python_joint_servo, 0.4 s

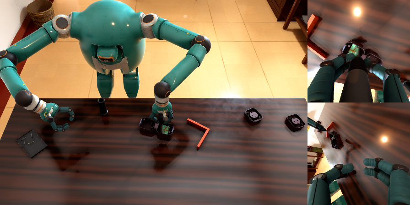R joints 77 68 -52 91 -63 63 -95, 549 -148 914, 5 69 -72, 60 -60 -53, 20, tips 0 -19 129, 12 18 131, -12 18 131. L joints 103 75 -84 97 -81 82 -36, 513 288 890, -3 2 -100, 18 -98 -3, 23, tips 0 20 145, 12 -17 146, -12 -22 146. Torso joints 423. Base. Camera 1258 241 1935, -64 1 -77, 0 100 1
right.servo_j([1.350, 1.188, -0.907, 1.587, -1.092, 1.093, -1.665])
right.gripper.move(0.020)
right.move_thumb(0.000, -0.019, 0.129)
right.move_index(0.012, 0.018, 0.131)
right.move_middle(-0.012, 0.018, 0.131)
left.servo_j([1.802, 1.310, -1.465, 1.694, -1.420, 1.423, -0.630])
left.gripper.move(0.023)
left.move_thumb(0.000, 0.020, 0.145)
left.move_index(0.012, -0.017, 0.146)
left.move_middle(-0.012, -0.022, 0.146)
torso.move(0.423)
base.move(0.000, 0.000, 0.000)

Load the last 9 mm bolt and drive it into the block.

right.servo_j([1.355, 1.184, -0.908, 1.582, -1.093, 1.097, -1.664])
right.move_thumb(0.000, -0.020, 0.129)
right.move_middle(-0.012, 0.019, 0.131)
left.servo_j([1.496, 1.255, -1.057, 1.689, -1.575, 1.599, -0.616])
left.gripper.move(0.008)
left.move_thumb(0.000, 0.004, 0.138)
left.move_index(0.012, -0.004, 0.141)
left.move_middle(-0.012, -0.007, 0.141)
